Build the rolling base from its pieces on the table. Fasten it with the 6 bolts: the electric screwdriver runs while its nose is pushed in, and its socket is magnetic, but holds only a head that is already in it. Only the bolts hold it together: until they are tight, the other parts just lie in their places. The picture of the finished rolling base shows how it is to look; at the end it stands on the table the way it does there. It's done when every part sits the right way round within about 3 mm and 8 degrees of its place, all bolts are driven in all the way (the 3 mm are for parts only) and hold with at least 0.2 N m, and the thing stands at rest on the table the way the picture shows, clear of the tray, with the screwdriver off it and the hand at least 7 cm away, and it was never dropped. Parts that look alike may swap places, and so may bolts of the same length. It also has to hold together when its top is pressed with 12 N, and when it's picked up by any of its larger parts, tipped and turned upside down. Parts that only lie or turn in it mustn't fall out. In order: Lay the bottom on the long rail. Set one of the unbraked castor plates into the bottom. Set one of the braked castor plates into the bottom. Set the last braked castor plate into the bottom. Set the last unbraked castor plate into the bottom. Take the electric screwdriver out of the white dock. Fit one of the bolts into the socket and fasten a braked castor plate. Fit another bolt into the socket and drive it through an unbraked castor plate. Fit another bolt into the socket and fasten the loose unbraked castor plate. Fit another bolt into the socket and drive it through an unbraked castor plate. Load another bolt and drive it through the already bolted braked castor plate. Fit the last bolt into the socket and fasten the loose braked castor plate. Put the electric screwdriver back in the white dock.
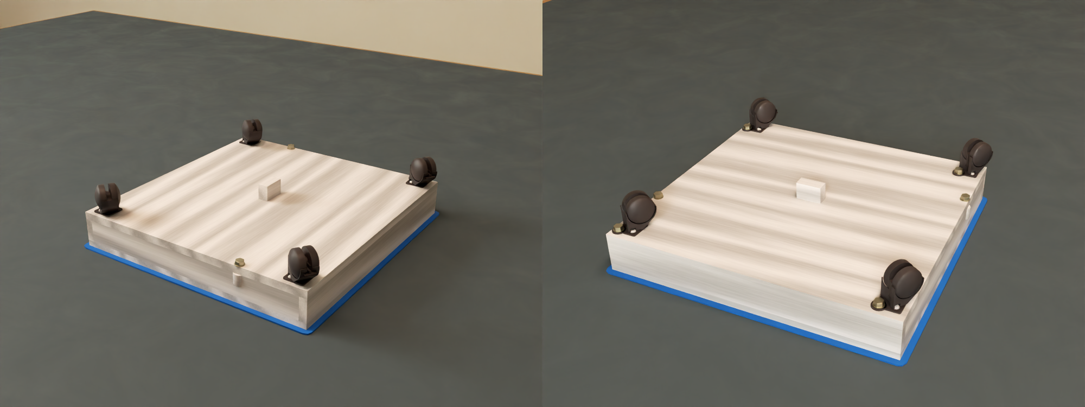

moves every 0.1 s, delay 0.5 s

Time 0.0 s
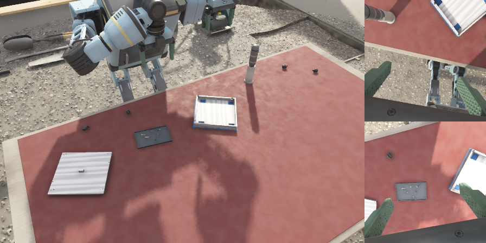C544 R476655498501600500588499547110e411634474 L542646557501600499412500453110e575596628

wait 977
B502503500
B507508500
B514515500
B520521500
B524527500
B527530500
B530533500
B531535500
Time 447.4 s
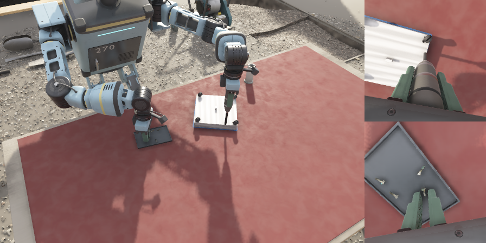C544 R462723459500600500485500401012e386668468 L548687475501600500492500400036e536648550

hold
R501501499
hold
R501500500500500500488
hold
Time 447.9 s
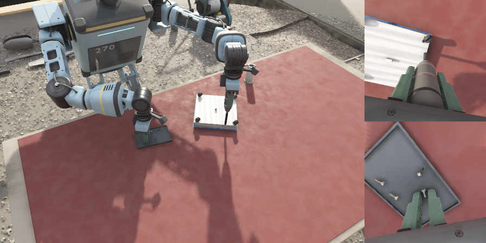C544 R462724459500600500485500401012e386669469 L548687475501600500492500400036e536648550

hold
hold
R500501499
hold
hold
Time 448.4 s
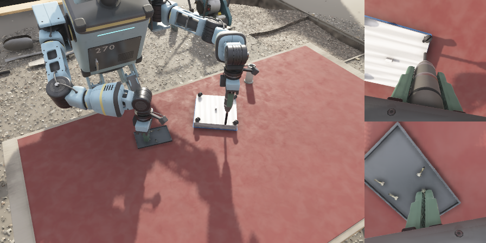C544 R462724459500600500485500401002e386669469 L548687475501600500492500400036e536648550

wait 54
L500505500501497500500
L500504500501494500500
L500502500500495500500
L500500500500498500500
L500498500
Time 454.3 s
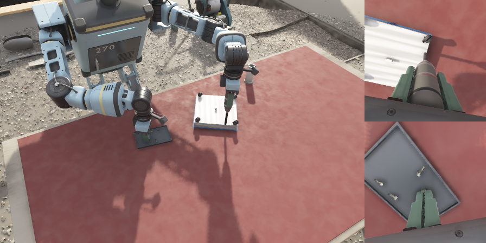C544 R462724459500600500485500401002e386669469 L548687475501600500492500400036e536648550

L500497500
L500496500
L500494500
L500493500
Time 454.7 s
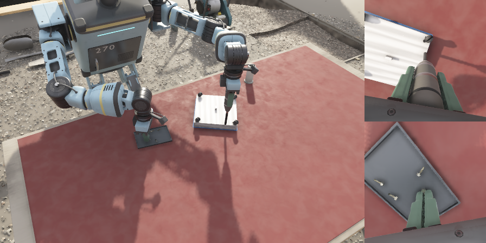C544 R462724459500600500485500401002e386669469 L548686475501600500498500400036e536647550

hold
hold
hold
Le496514496
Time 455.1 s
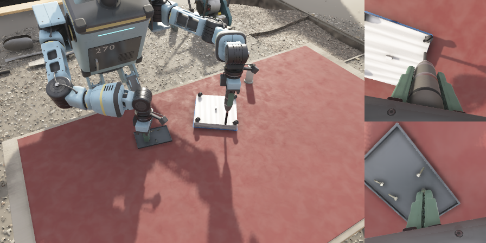C544 R462724459500600500485500401002e386669468 L548685475501600500498500400036e535647549

hold
hold
hold
hold
hold
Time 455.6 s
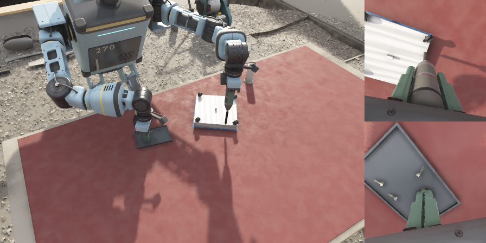C544 R462724459500600500485500401002e386669468 L548684475501600500498500400036e535646549

hold
hold
R500500501
R500493501
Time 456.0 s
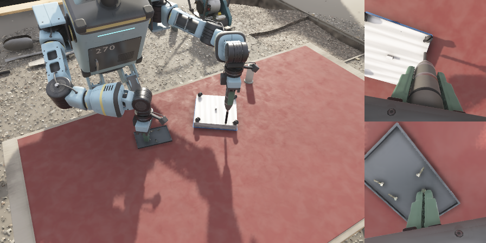C544 R462724459500600500485500401002e386669468 L548684475502600500498500400036e534650548

R500483501
R503474503500499497500
R507470509501498493500 L500498501
R517467519501495486500 L499491501
R527468529501493479500 L499482501
R533474536500492475500 L497469505499500502500e504481505
R535480540500492474500 L494461512497500505500e511474514
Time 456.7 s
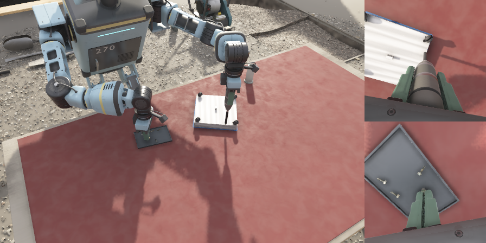C544 R462721459500600500485500401002e386667468 L548684475501600500498500400036e534650548

R537485542499492474500 L491459521496500507500e518474526
R539487542499492474500 L487461529495500508500e522476535
R540493542498493475500e506526511 L484471537496499509500e524482543
R543490540497494473500 L482472540496500509500e523481548
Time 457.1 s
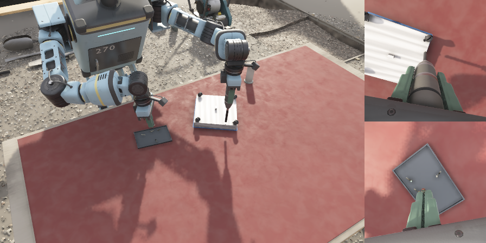C544 R469707466519598501492502400002e383665466 L548681475501600500498500400036e534648548

R542497540497494474500 L481484544497500509500
R544493538496494474500 L479483543495500509500e517500546
R542498531496496479500 L479493541497500508500
R539497522497498484500 L481496537498500507500
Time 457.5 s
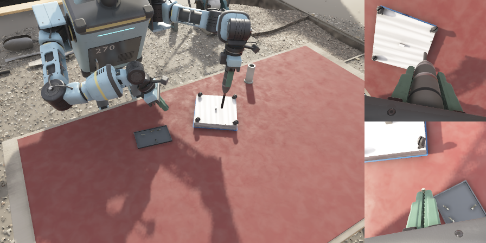C544 R485701484554584504505502400002e382672468 L544665484493600495499495400036e541638558

R531497512498499491500 L486501524
R522501505 L492509511500500502500
R512502500 L496507503500500501500
hold
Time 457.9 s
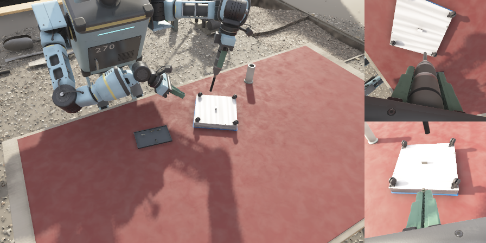C544 R504697500581558506513492401002e388683476 L536656501481597488500488401036e550635577

L499499500
hold
hold
hold
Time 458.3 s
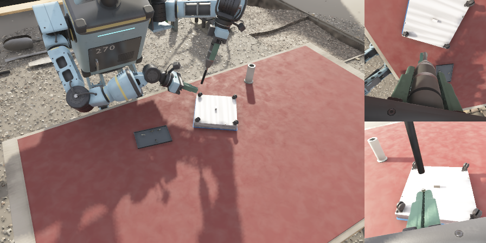C544 R518696507589546507514487402002e397688482 L530657512475596486501486401036e553638588

hold
hold
hold
hold
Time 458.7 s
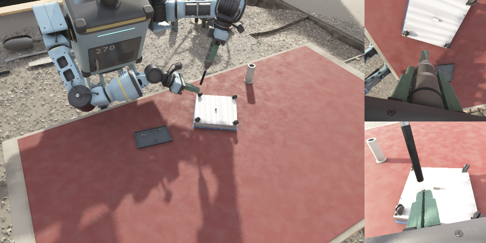C544 R519696506589546507514487402002e397688483 L530658512474596486501486401036e553638589

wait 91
R500499500
R501497501
R501494501
R501493501
R502493501
R502494501
R501496501
R500497500
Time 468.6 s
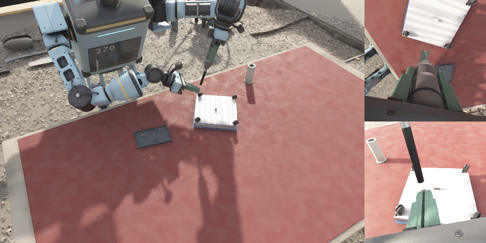C544 R519696507588546507514487402002e398688483 L530658512474596486501486401036e553638589

R500497500
hold
R501497501
R501496501
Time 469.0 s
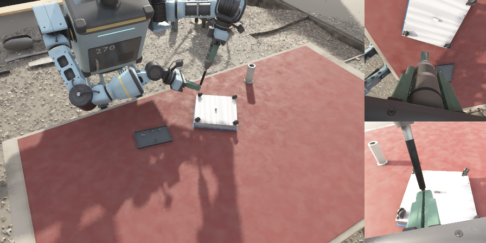C544 R520693507589546507514487402002e399686483 L530658512474596486501486401036e553638589

R501494501500500499500
R502494501
R503494501
R502494501
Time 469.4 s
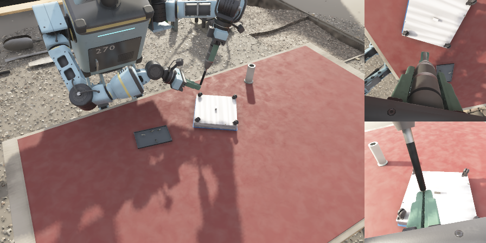C544 R520692507588546506514487402002e399686482 L530658512474596486501485401036e553638589

hold
hold
hold
R500500501
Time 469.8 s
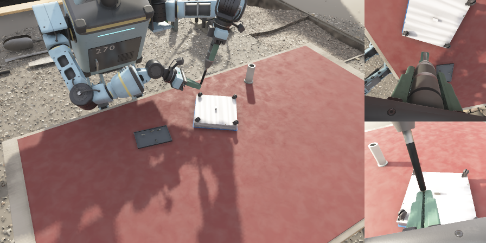C544 R520691507588547506514487402002e400685482 L530657512475596486501485401036e553638589

R499503500
hold
hold
hold
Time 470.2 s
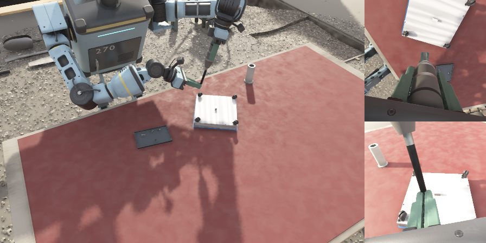C544 R520690507588547506514487402001e400685482 L530657512475596485501485401036e553638589

hold
Re502526523
hold
L500501501
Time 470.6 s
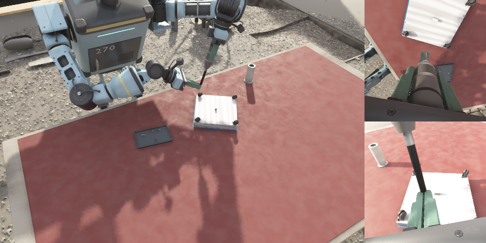C544 R520691507589546506514487402001e400685483 L530658512475596486501485401036e553638589

hold
hold
hold
hold
hold
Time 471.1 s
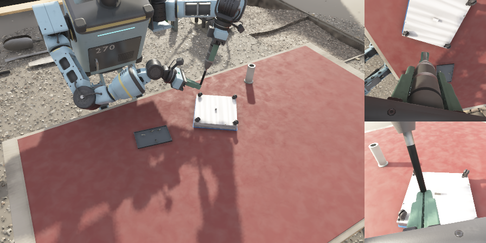C544 R520691507589546506514487402001e401692488 L530658512474596486501485401036e553638589

hold
hold
hold
hold
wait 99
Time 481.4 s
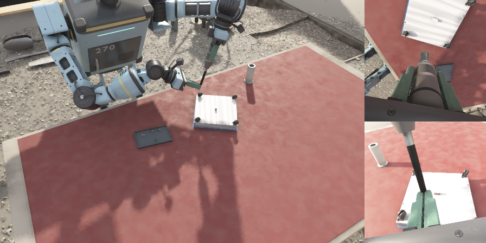C544 R520691507589546506514487402001e401692488 L530658512474596485501485401036e553638589

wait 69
R500500500500500500514
R500500500500500500512
hold
hold
R496500500
R487500499
R478499495503502501497 L500498503
R472498490509506504500 L500499510501500498500
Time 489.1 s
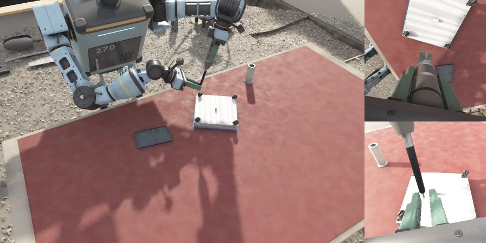C544 R520691507589546506514487402014e401692488 L530658512474596486501486401036e553638589

R471498488516510508500 L501503517503500495500
R474499488522514511500 L503510523505500492500
R477500487526517513500 L504519523506500489500
R479500486526519514500 L503530519507499487500
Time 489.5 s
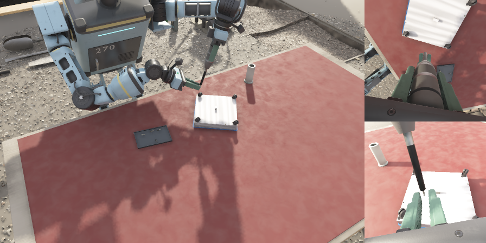C544 R518691507589546506514487402013e399693488 L530658512474596486501486401036e553638589

R480499486525521514500 L503536513507499487500
R480500486524522513500 L503532507506500490500
R480501485523522513500 L502524504504500494500e500504500
R479501484522523513500 L500517501
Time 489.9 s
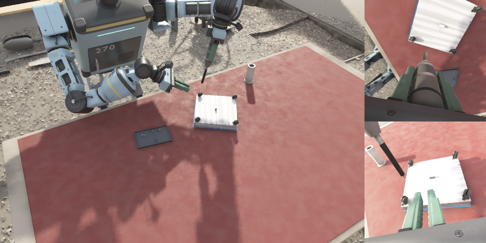C544 R506690502585553505500510400010e392696486 L530660518481598490500489401036e554638593

R479502484521524513500 L499512500
R479504485520525514500
R481503484519526513500e504496494
R481503484518527513500e498489484 Le500499500
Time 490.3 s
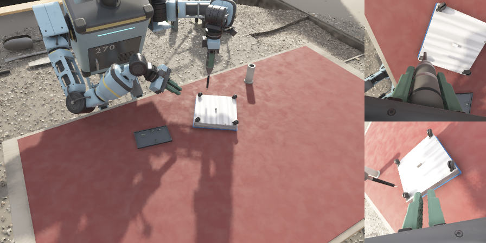C544 R497690496575566504467543416010e393697487 L532674524499600499500499400036e554641595

R481505483517528513500e491482478
R481504483515529513500e488477476 L500498500
R481506482514529512500e487476477
R482506482514530512500e487475479
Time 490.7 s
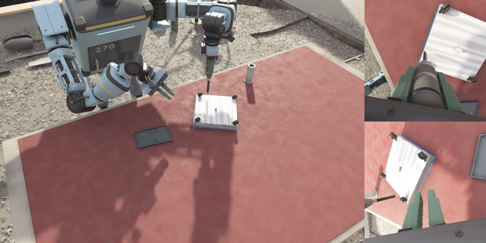C544 R488691490562578504433556451010e393696488 L532680525501600500500500400036e554643596

R482507483513530512500e488474481
R482509484511531512500e490478485
R483511485510531512500e492481488
R484512486509532512500e495486492
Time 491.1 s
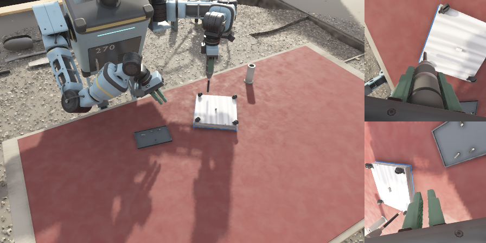C544 R480693483548587502413549497010e390689480 L532680525501600500500500400036e555642596

R485514486507532512500e497488493
R486516487505532511500
R487518488504533511500e502499500
R488520490503533511500
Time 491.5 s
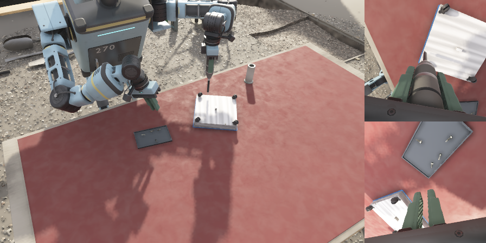C544 R473696475534594501416530545010e385679472 L532680525501600500500500400036e555642596

R489523491502530510500
R492529494501525509500
R495531496500518506500e505518511
R498526498
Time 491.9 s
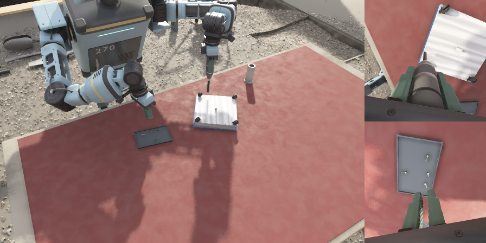C544 R466702469518598500443510582010e384675470 L532680525501600500500500400036e555643596

R499518500500502501500
R500509500
hold
hold
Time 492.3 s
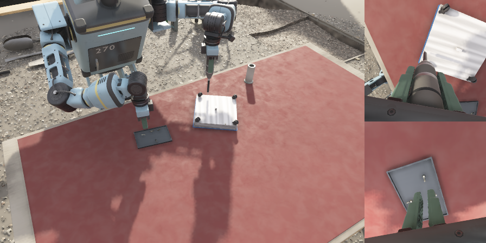C544 R462713465503600500483501599010e385677471 L532680525501600500500500400036e555643596

hold
hold
hold
hold
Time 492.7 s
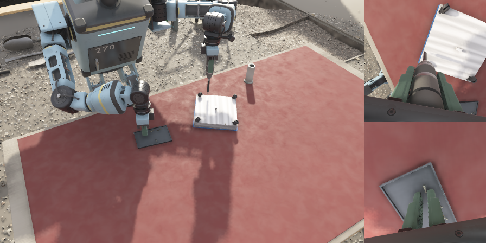C544 R461721464500600500491500600010e386682474 L532680525501600500500500400036e554642596

hold
hold
hold
hold
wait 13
